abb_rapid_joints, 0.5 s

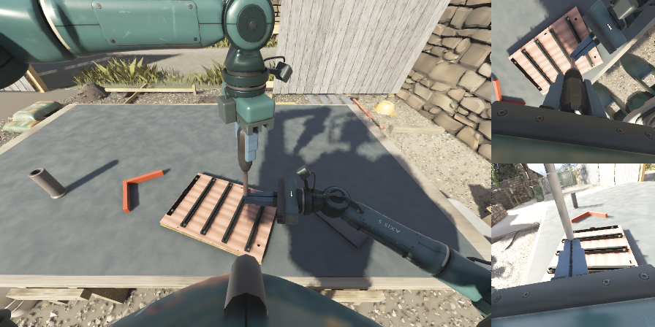R joints 27 44 -52 108 -55 33 -79, 404 -9 113, 14 98 -11, 99 -14 -1, 2. L joints 115 15 -96 94 115 -89 13, 407 0 275, 0 0 -100, -91 -42 0, 30. Torso joints 336. Base. Head 0 43. Camera 112 0 510, 73 0 -68, 0 -100 0
T_ROB_R: MoveAbsJ [27.2,43.5,-52.2,108.4,-55.4,33.3,-78.6], vmax, fine, tool0;
T_ROB_R: g_MoveTo 1.6;
T_ROB_L: MoveAbsJ [115.2,15.2,-95.8,94.5,114.7,-88.8,12.9], vmax, fine, tool0;
T_ROB_L: g_MoveTo 29.7;
Set_torso [336.4];
Set_base [0.0,0.0,0.0];
Set_head [0.1,42.9];

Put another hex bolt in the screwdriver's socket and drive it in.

T_ROB_R: MoveAbsJ [26.9,43.5,-51.9,108.6,-55.2,33.1,-78.7], vmax, fine, tool0;
T_ROB_R: g_MoveTo 0.3;
T_ROB_L: MoveAbsJ [117.5,15.1,-98.6,94.7,116.7,-86.7,33.3], vmax, fine, tool0;
T_ROB_L: g_MoveTo 0.0;
Set_torso [335.6];
Set_head [0.0,42.9];
